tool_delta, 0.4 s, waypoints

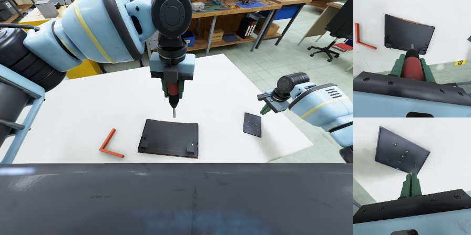R 478 519 386, 8 100 4, -27 -2 96, 2. L -10 277 281, 0 100 -2, 99 0 -11, 36. Base. Head 0 56. Camera 1364, 0 83 56, 100 0 0

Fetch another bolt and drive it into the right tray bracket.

R512515499496484451498 L500500499500500500464 B500500500
